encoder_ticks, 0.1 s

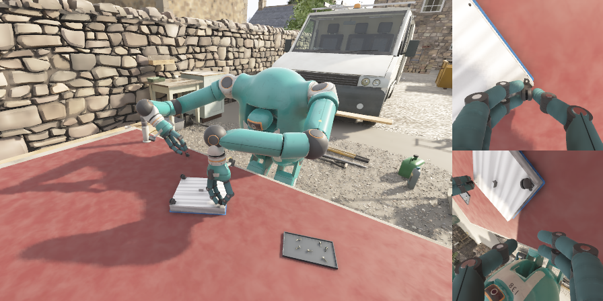R joints 54 61 -18 96 111 -96 136, 446 -206 893, -26 65 -71, -22 -76 -62, 28, tips 0 -23 146, 12 22 147, -12 22 146. L joints 90 36 -59 81 -109 100 145, 546 90 819, -2 10 -99, 8 99 10, 10, tips 0 14 145, 12 -13 146, -12 -13 146. Torso joints 419. Base. Camera 1048 486 1312, -72 -55 -43, -61 79 2
2666,2740,1843,3140,3311,959,3600,28,0,-23,146,12,22,147,-12,22,146,3068,2460,1376,2966,813,3186,3701,10,0,14,145,12,-13,146,-12,-13,146,419,0,0,2048

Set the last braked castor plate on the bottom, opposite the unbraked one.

2666,2740,1843,3140,3311,960,3600,28,0,-23,146,12,22,147,-12,22,146,3062,2469,1382,2980,814,3178,3699,0,0,8,143,12,-9,145,-12,-8,144,419,0,0,2048
